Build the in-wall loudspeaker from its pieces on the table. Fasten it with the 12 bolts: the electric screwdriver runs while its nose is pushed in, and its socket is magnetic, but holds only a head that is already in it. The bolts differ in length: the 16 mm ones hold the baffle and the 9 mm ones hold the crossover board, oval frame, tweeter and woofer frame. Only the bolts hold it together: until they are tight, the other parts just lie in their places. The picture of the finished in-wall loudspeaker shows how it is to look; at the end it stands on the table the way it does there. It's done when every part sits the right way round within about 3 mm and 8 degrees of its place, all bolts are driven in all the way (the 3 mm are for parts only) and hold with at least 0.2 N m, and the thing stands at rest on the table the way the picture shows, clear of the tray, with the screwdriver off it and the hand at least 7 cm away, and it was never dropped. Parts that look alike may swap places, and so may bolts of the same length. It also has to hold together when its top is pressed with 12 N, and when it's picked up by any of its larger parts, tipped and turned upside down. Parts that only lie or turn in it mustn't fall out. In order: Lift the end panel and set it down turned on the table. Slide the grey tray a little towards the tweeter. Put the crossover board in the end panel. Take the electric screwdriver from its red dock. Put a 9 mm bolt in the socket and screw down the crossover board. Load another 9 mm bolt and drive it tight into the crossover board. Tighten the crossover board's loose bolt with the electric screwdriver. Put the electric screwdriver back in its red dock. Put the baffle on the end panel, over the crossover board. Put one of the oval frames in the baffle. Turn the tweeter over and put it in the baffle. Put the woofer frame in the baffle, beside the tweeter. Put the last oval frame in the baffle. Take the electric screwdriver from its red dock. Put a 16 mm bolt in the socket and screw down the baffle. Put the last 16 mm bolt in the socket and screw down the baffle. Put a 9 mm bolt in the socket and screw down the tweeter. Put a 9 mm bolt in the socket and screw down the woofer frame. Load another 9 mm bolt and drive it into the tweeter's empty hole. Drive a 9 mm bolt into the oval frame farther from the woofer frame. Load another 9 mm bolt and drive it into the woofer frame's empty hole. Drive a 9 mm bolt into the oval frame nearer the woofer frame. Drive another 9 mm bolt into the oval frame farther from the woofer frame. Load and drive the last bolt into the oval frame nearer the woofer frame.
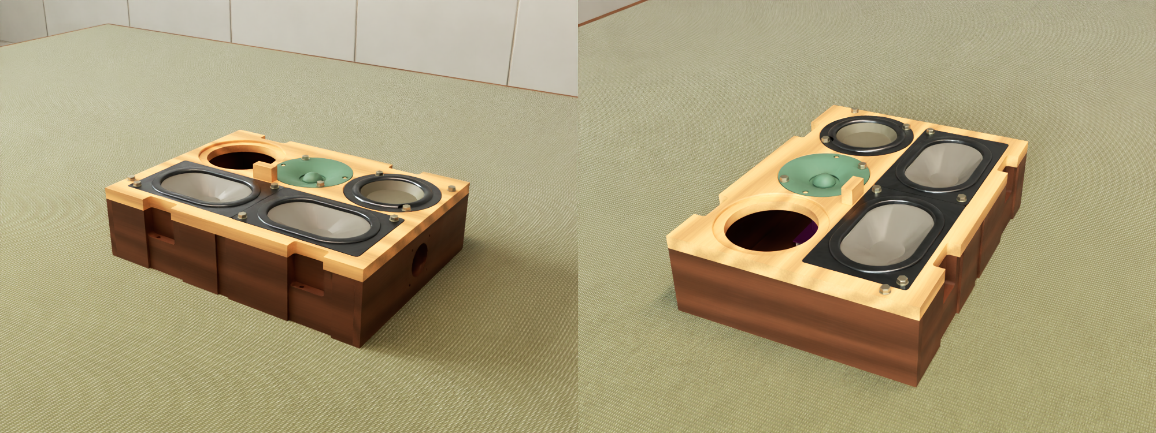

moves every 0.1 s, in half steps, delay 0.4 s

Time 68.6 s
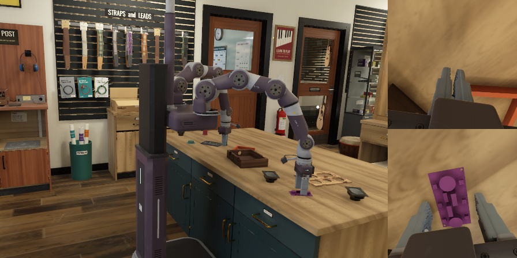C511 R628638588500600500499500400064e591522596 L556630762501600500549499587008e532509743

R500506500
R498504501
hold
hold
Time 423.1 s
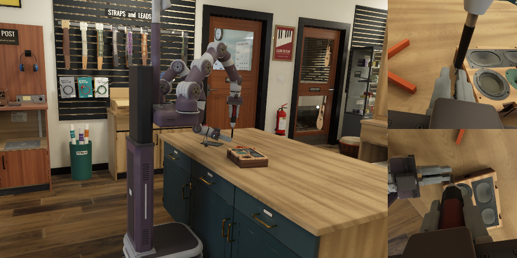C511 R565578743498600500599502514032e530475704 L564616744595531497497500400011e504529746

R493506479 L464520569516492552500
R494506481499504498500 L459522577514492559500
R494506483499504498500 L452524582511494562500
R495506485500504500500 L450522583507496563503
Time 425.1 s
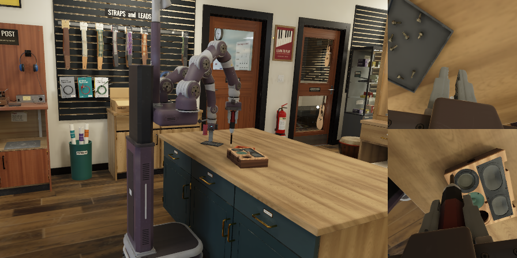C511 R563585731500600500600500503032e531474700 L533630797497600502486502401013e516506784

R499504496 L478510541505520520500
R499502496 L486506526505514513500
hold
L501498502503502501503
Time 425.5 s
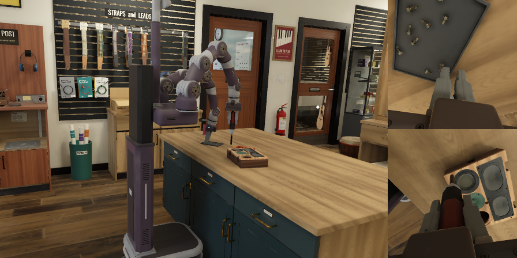C511 R563586731500600500600500503032e531474700 L526634811476597510466501406011e516514789

L499498498
L499498498500500500497
hold
L499498498500500500497
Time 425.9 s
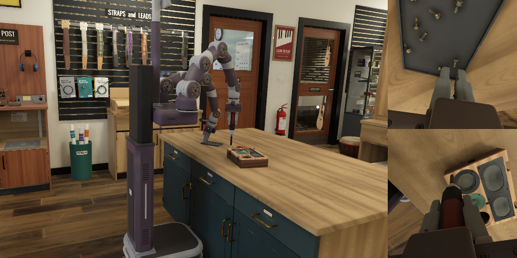C511 R563587731500600500600500503032e532475701 L524636816469594514458500409011e516519791

hold
L497498499502500499503
hold
L499498498500500500500
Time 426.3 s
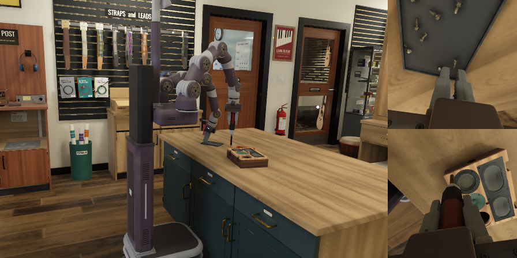C511 R563587731500600500600500503032e532475701 L524636816469594514458500409011e517519791

hold
hold
hold
hold
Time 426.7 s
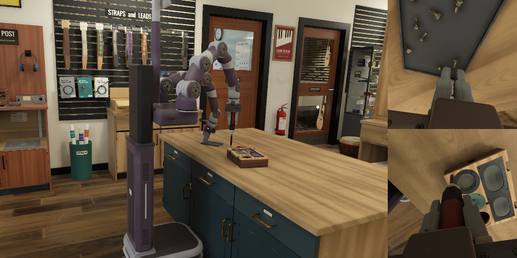C511 R563587731500600500600500503032e532475701 L524636816469594514458500409008e517519791

hold
hold
hold
hold
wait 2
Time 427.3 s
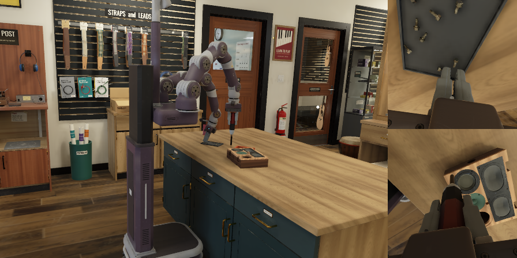C511 R563587731500600500600500503032e532475701 L524636816469594514458500409008e517519791

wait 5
R498498494 L497502497
R497500492 L497508497
R498500494 L497512497
R499500496 L499510498
R499500498 L499506498
R497502499 L499504498
R497502499
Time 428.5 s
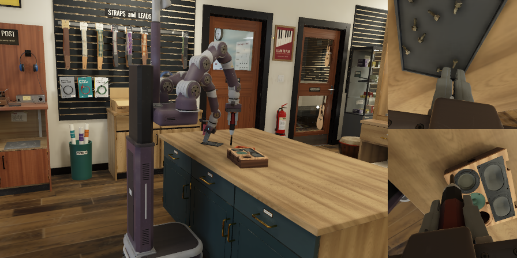C511 R562588730500600500600500503032e532475700 L524637816469594514458500409008e517520791

hold
hold
hold
hold
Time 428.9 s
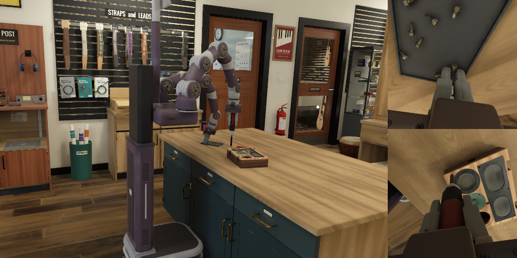C511 R562589730500600500600500503032e532475701 L524639816469594514458500409008e517522791

hold
hold
R499498498 L499500498500500500497
R499502498
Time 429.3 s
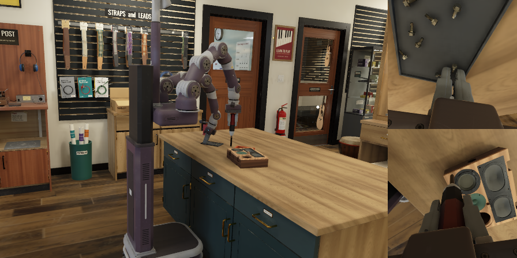C511 R562589730500600500600500503032e532476701 L524639816469594514458500409008e517522791

R499506498
R497506499
R497504499
R497504499
R499506498
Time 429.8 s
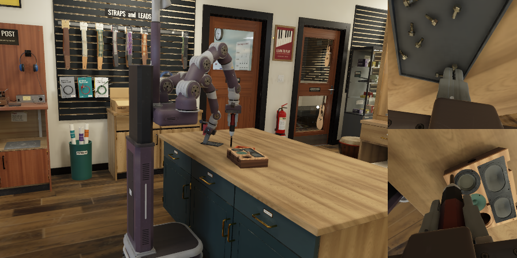C511 R563590730500600500600500503032e533476701 L524639816469594514458500409002e517522791

R499506498
R499506496
hold
R497504497
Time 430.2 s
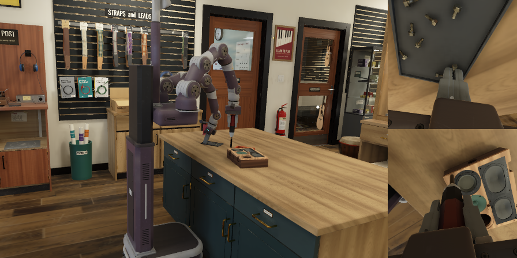C511 R563591730500600500600500503032e533477702 L524639816469594514458500409002e517522791

R497504499
hold
hold
R499504496 L497498499
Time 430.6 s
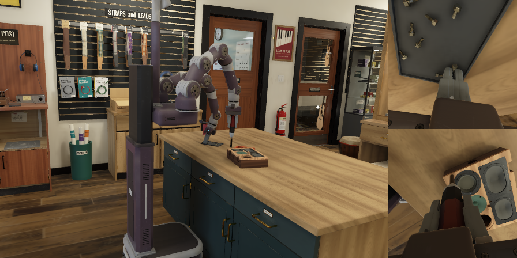C511 R563592730500600500600500503032e534477702 L524639816469594514458500409002e517522791

L497496499
L499492498
R497504499 L499486498
L499484498
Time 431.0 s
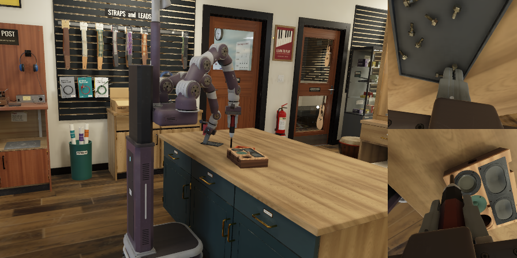C511 R563592730500600500600500503032e533478702 L524639816469594514458500409002e517522791

L499484498
L499486498
hold
R497504497
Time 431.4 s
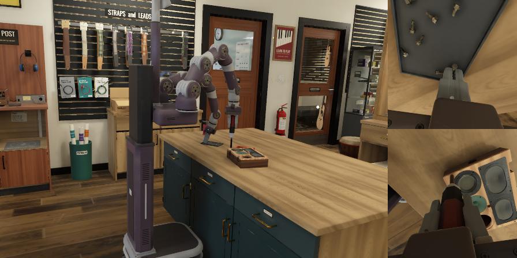C511 R563592730500600500600500503032e534478702 L524638816469594514458500409002e517521791

hold
hold
R499504498
hold
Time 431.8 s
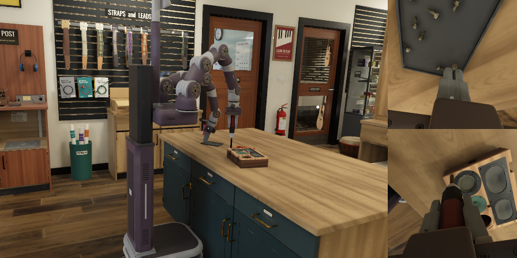C511 R563592730500600500600500503032e534478702 L524635816469594514458500409002e517519791

hold
R497504497
hold
hold
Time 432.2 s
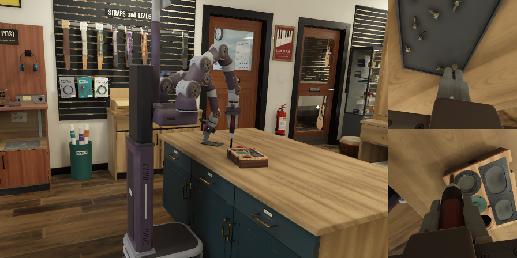C511 R563592730500600500600500503032e534478702 L524635816469594514458500409002e517519791

R499504498
hold
R497504499
R497504497
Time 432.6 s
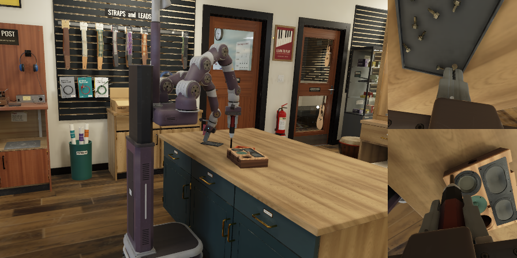C511 R563592730500600500600500503032e534478702 L524635816469594514458500409002e517519791

hold
hold
R497504499
hold
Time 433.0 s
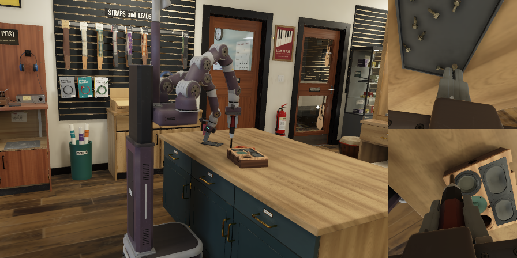C511 R563593730500600499600500503032e534478702 L524635816469594514458500409002e517519791

R497504499
hold
R499506496
hold
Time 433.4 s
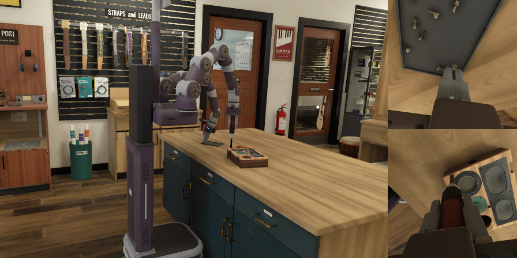C511 R563593730500600500600500503032e534478702 L524635816469594514458500409002e517519791

hold
hold
hold
hold
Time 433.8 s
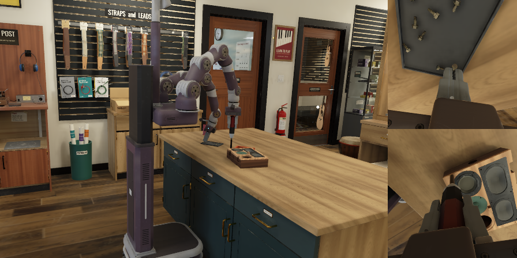C511 R563593730500600500600500503032e534478703 L524635816469594514458500409002e517519791

hold
R497508497
R497506497
hold
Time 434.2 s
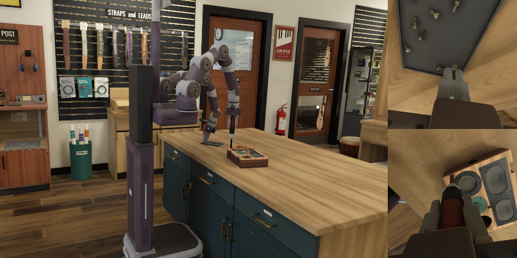C511 R563593730500600500600500503032e534478703 L524635816469594514458500409002e517519791

hold
hold
hold
R499506498
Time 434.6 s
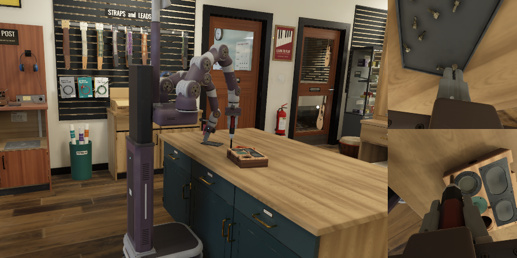C511 R563593730500600500600500503032e534479703 L524635816469594514458500409002e517519791

hold
hold
hold
hold
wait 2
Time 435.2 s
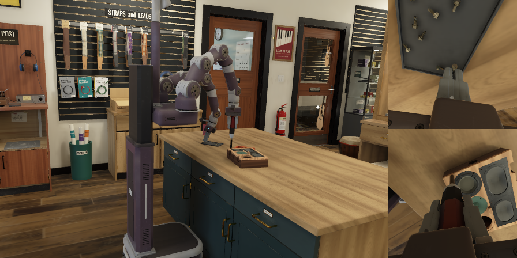C511 R563593730500600500600500503032e534479703 L524635816469594514458500409002e517519791

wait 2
R497500497 L505494490500496494500
R497488497 L515486470499488485500
R499476496 L527478449496478476500
R499466498500504500500 L535470429493470468500
R501456504500508500500 L544466417491466461500
R503456509500514500500 L547466408491466456500
